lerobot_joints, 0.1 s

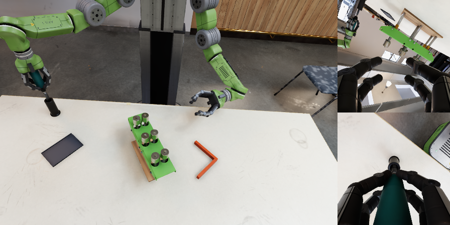R joints 43 -4 67 36 138 122 -32, 418 -517 953, 0 -1 -100, -59 81 -1, 6, tips 18 -10 145, 18 12 145, -18 12 145, -18 -11 145. L joints 39 -2 14 54 128 -122 -133, 458 184 917, 50 -87 -1, 75 43 -50, 42, tips 18 29 147, 18 -29 147, -18 -29 146, -18 29 147. Torso joints 819. Base. Camera 1100 26 1591, -66 4 -75, -2 100 7
{"right_j1.pos": 43.3, "right_j2.pos": -3.8, "right_j3.pos": 66.9, "right_j4.pos": 35.9, "right_j5.pos": 137.6, "right_j6.pos": 122.3, "right_j7.pos": -31.9, "right_grip.pos": 5, "right_thumb_x.pos": 18.5, "right_thumb_y.pos": -10.4, "right_thumb_z.pos": 145.3, "right_index_x.pos": 18.4, "right_index_y.pos": 11.9, "right_index_z.pos": 144.9, "right_middle_x.pos": -18.4, "right_middle_y.pos": 12.1, "right_middle_z.pos": 144.9, "right_ring_x.pos": -18.4, "right_ring_y.pos": -11.2, "right_ring_z.pos": 144.7, "left_j1.pos": 39.3, "left_j2.pos": -2.2, "left_j3.pos": 13.6, "left_j4.pos": 53.9, "left_j5.pos": 128.0, "left_j6.pos": -121.9, "left_j7.pos": -133.1, "left_grip.pos": 33, "left_thumb_x.pos": 18.4, "left_thumb_y.pos": 29.1, "left_thumb_z.pos": 146.6, "left_index_x.pos": 18.4, "left_index_y.pos": -29.0, "left_index_z.pos": 146.6, "left_middle_x.pos": -18.4, "left_middle_y.pos": -28.9, "left_middle_z.pos": 146.4, "left_ring_x.pos": -18.4, "left_ring_y.pos": 29.2, "left_ring_z.pos": 146.5, "t1.pos": 818.6, "forward.pos": 0.0, "left.pos": 0.0, "turn_left.pos": 0.0}

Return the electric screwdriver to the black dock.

{"right_j1.pos": 43.3, "right_j2.pos": -3.0, "right_j3.pos": 61.4, "right_j4.pos": 37.1, "right_j5.pos": 140.9, "right_j6.pos": 116.5, "right_j7.pos": -28.6, "right_grip.pos": 0, "right_thumb_x.pos": 15.5, "right_thumb_y.pos": 8.7, "right_thumb_z.pos": 135.2, "right_index_x.pos": 26.4, "right_index_y.pos": -14.0, "right_index_z.pos": 130.9, "right_middle_x.pos": -10.4, "right_middle_y.pos": -14.9, "right_middle_z.pos": 129.9, "right_ring_x.pos": -10.4, "right_ring_y.pos": 14.6, "right_ring_z.pos": 129.7, "left_j1.pos": 39.3, "left_j2.pos": -2.2, "left_j3.pos": 13.6, "left_j4.pos": 53.8, "left_j5.pos": 128.0, "left_j6.pos": -122.0, "left_j7.pos": -133.1, "left_grip.pos": 33, "left_thumb_x.pos": 18.4, "left_thumb_y.pos": 28.2, "left_thumb_z.pos": 146.9, "left_index_x.pos": 18.4, "left_index_y.pos": -28.6, "left_index_z.pos": 146.7, "left_middle_x.pos": -18.4, "left_middle_y.pos": -29.5, "left_middle_z.pos": 146.3, "left_ring_x.pos": -18.4, "left_ring_y.pos": 29.9, "left_ring_z.pos": 146.6, "t1.pos": 818.8, "forward.pos": 0.0, "left.pos": 0.0, "turn_left.pos": 0.0}
